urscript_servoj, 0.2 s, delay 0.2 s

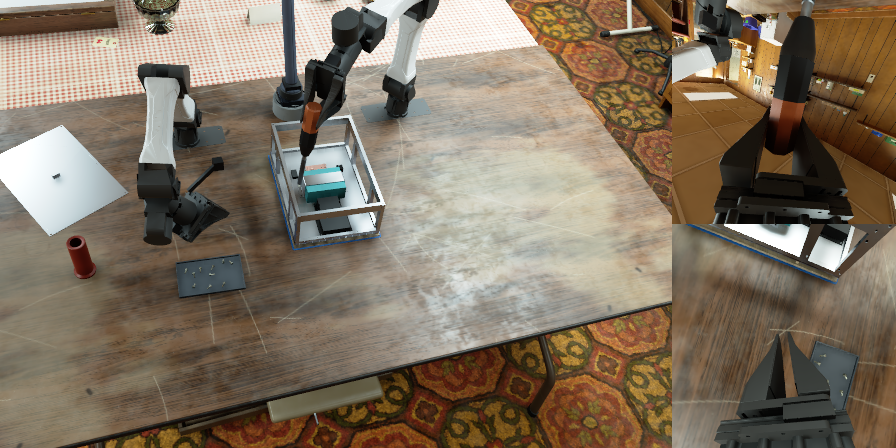R joints -15 31 88 76 55 41, 395 -263 843, -6 60 -80, 88 41 25, 11. L joints 52 -2 96 8 100 4, 383 -66 1079, 73 -65 -21, 66 75 -4, 34. Camera 1401 -410 2071, -58 25 -78, 29 95 9
servoj([-0.2563, 0.5347, 1.5431, 1.3227, 0.9663, 0.7165]) # right
rq_move(217) # right
servoj([0.8989, -0.0341, 1.6710, 0.1442, 1.7384, 0.0779]) # left
rq_move(140) # left

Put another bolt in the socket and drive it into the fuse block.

servoj([-0.2255, 0.6553, 1.3203, 1.3609, 1.1416, 0.5751]) # right
rq_move(224) # right
servoj([0.8374, -0.0403, 1.8399, 0.0886, 1.6375, 0.0254]) # left
rq_move(174) # left
